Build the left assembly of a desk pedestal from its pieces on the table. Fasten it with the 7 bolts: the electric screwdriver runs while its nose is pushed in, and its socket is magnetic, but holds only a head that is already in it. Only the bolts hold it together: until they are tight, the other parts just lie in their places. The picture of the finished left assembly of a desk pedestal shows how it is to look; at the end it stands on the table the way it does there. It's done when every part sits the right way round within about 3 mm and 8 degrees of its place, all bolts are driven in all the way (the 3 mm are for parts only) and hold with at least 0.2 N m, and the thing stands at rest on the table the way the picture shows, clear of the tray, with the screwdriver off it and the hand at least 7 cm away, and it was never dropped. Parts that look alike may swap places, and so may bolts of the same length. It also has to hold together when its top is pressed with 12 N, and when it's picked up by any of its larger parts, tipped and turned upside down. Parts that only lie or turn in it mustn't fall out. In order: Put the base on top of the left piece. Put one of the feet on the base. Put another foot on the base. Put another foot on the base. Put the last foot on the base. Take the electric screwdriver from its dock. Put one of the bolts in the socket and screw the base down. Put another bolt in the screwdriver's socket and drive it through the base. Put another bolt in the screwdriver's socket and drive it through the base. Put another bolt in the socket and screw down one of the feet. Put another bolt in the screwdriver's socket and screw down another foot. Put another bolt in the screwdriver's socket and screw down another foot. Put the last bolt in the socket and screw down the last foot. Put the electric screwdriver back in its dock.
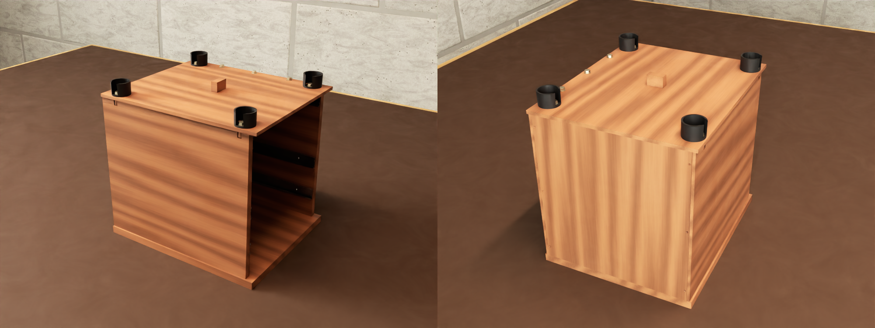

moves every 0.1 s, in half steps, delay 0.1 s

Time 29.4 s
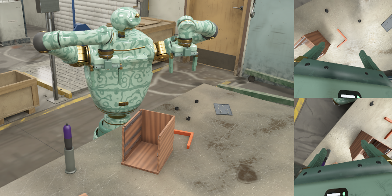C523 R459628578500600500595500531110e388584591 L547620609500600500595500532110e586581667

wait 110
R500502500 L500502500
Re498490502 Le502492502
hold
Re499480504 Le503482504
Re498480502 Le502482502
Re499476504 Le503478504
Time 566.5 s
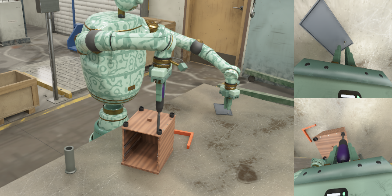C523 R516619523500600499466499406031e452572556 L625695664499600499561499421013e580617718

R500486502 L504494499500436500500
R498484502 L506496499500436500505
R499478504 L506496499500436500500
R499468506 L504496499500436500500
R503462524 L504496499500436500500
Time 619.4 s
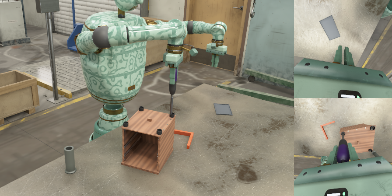C523 R531616561502600498465499406031e459569559 L605640694500600500423500564009e574594759

R500500498
R502500502
hold
R497500505
R494500501
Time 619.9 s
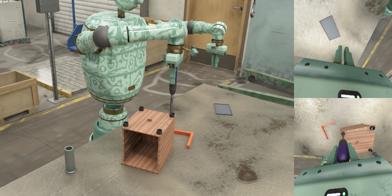C523 R532616561501600498465499406031e459569560 L605640694500600500423500564009e574594759

R498500498
R502500500
hold
R499498504
R496498501
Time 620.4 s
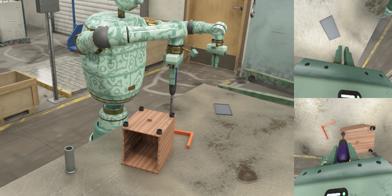C523 R532617561501600499466499406031e459570559 L605640694500600500423500564009e574594759

R496498499
R498500500
R500502502
R500504502
R498504502
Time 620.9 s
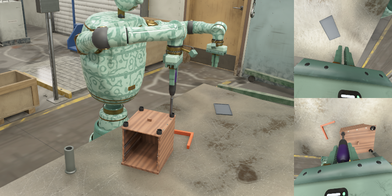C523 R531617561502600499465499406031e459570559 L605640694500600500423500564009e574594759

R498502502
R500504502
R500506500
R500508500
R500498500
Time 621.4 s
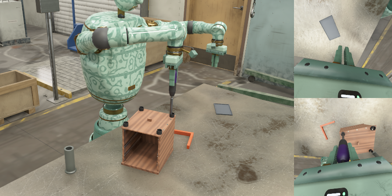C523 R531618561502600498465499406031e459570559 L605640694500600500423500564009e574594759

hold
hold
hold
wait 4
R500502502
R500504502
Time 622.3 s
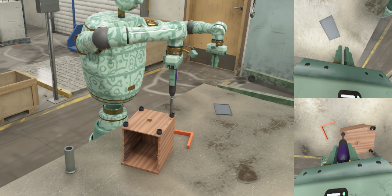C523 R531618561501600498466499406031e459570559 L605640694500600500423500564009e574594759

R500506502
R500506500
R500506500
hold
R500506500
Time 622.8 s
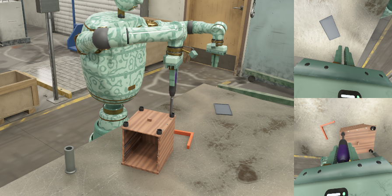C523 R531618561501600498465499406031e459571559 L605640694500600500423500564009e574594759

hold
R500506500
R500506502
R500508502
hold
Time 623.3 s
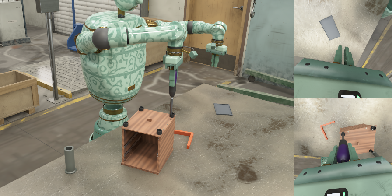C523 R531619561501600498465499406031e459571559 L605640694500600500423500564009e574594759

R500506500
hold
hold
hold
R500508500
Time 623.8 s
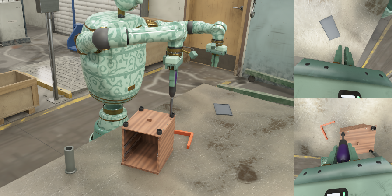C523 R531619561501600498466499406031e459571559 L605640694500600500423500564009e574594759

hold
hold
hold
hold
hold
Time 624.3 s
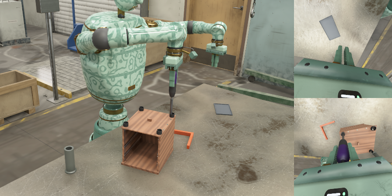C523 R531619561501600498466499406031e459571559 L605640694500600500423500564009e574594759

hold
R500508502
hold
hold
R500506500
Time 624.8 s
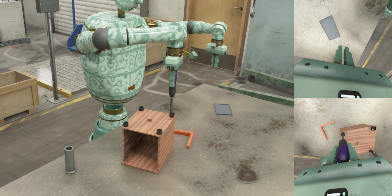C523 R531619561501600498466499406031e459571559 L605640694500600500423500564009e574594759

hold
hold
hold
R500508500
hold
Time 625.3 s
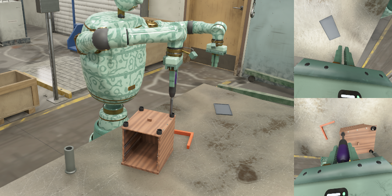C523 R531619561501600498466499406031e459571559 L605640694500600500423500564009e574594759

hold
hold
hold
hold
R500508502
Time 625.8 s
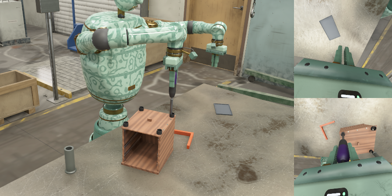C523 R531619561501600498466499406031e459571559 L605640694500600500423500564009e574594759

hold
hold
hold
hold
hold
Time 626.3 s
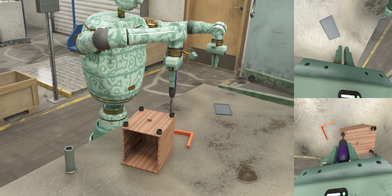C523 R531620561501600498466499406031e459571559 L605640694500600500423500564009e574594759

R500508500
hold
hold
hold
hold
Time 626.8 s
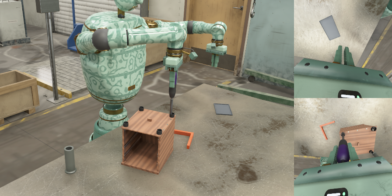C523 R531620561502600498466499406030e459571559 L605640694500600500423500564009e574594759

hold
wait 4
Re497484505
hold
hold
hold
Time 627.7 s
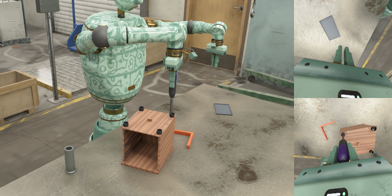C523 R531620561502600498466499406030e458569559 L605640694500600500423500564009e574594759

hold
hold
hold
hold
hold
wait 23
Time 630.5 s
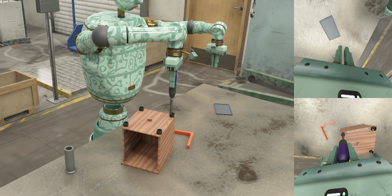C523 R531620561502600498466499406030e459569559 L605640694500600500423500564009e574594759

hold
hold
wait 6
R498502502
R498500502
R498496500
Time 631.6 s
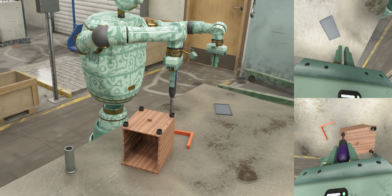C523 R531619561502600498466499406030e459569559 L605640694500600500423500564009e574594759

R498496500
R500496502
R500492502
R500490500
R498484500
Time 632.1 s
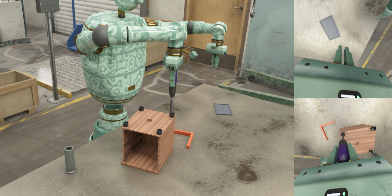C523 R532619561501600499466499406030e459568560 L605640694500600500423500564009e574594759

R498484502
R498480500
R496472499
R485466495
R465468488
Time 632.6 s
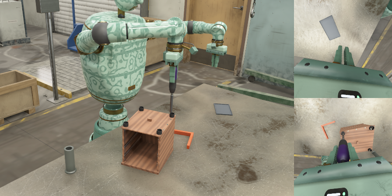C523 R531613561502600499466500406030e458566560 L605640694500600500423500564009e574594759

R443476478
R423486470
R410492465
R401498462
R399500463
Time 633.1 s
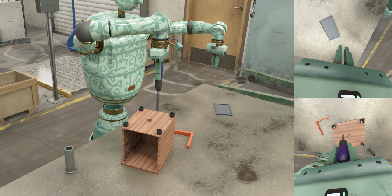C523 R513609553502600499466500406030e443564556 L605640694500600500423500564009e574594759

R397500465
R399500465
R404498466
R405502463
R405510463
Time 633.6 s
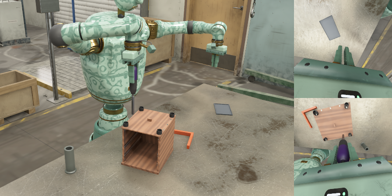C523 R487610544502600499466500406030e418568554 L605640694500600500423500564009e574594759

R406518465
R406526467
R408532467
R406536467
R406536465
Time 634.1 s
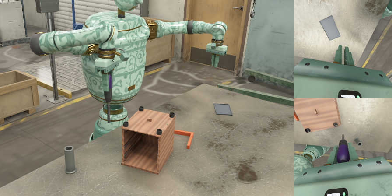C523 R463617534502600499465500406030e397578557 L605640694500600500423500564009e574594759

R405534463
R405534463
R405538463
R410536467
R419532469
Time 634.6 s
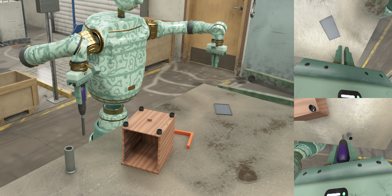C523 R438627525502600499465500406030e382593565 L605640694500600500423500564009e574594759

R436524476
R456516484
R478506490
R491500496
hold
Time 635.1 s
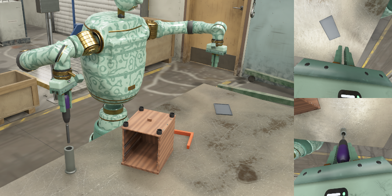C523 R426632520502600499465500406030e377599569 L605640694500600500423500564009e574594759

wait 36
R500500502
R500504502
R500514500
R500522500
R500532500
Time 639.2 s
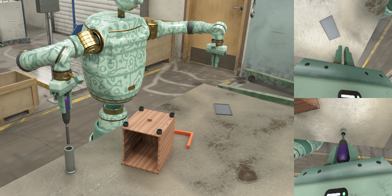C523 R426633520502600499465500406030e376599570 L605640694500600500423500564009e574594759

R500542500
R500552500
R500560500
R500564500e491502508
R500562500
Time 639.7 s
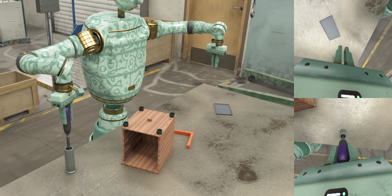C523 R426646520501600499465500406030e375602571 L605640694500600500423500564009e574594759

R500554500
R500542500e496496503
R498532502
R498524502
R498518500
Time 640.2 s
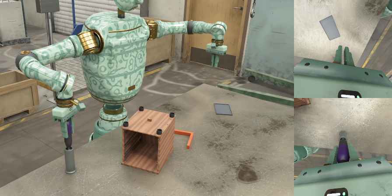C523 R426660520501600499465500406030e375601572 L605640694500600500423500564009e574594759

R500512500e498492500
R500508502
R500504502
hold
hold
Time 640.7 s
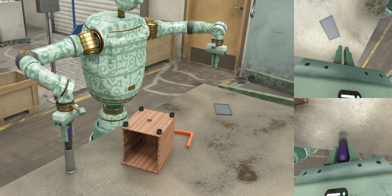C523 R426664520501600499465499406030e375600571 L605640694500600500423500564009e574594759

hold
hold
R500498500498500498500
hold
R500498500500500500526
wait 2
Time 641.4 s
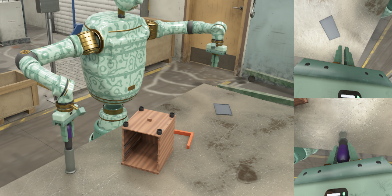C523 R426664520502600499465499406041e375600571 L605640694500600500423500564009e574594759

hold
R498498500
R498490500
R498478500
R500460502
R500444502
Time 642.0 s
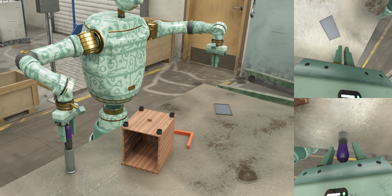C523 R426661520502600499465499406056e374600572 L605640694500600500423500564009e574594759

R498430502
R498424502500500500500
R500428502
R500438500
R500456498
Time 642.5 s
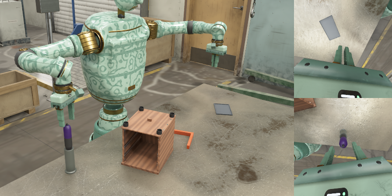C523 R426644520502600498465499406056e374598572 L605640694500600500423500564009e574594759

R500474500
R500488500
hold
hold
hold
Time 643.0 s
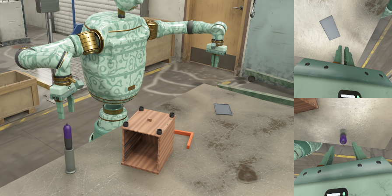C523 R426637520502600499465499406056e375597571 L605640694500600500423500564009e574594759

hold
hold
hold
hold
hold
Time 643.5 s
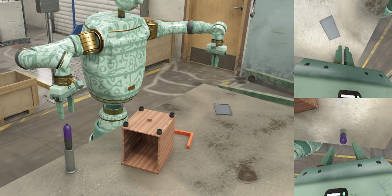C523 R426637520502600499465499406056e375597571 L605640694500600500423500564009e574594759

hold
hold
hold
hold
hold
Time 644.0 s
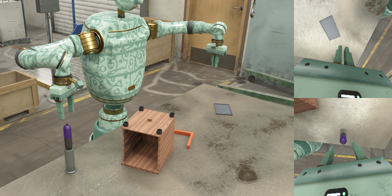C523 R426637520502600499465499406056e375597571 L605640694500600500423500564009e574594759

done
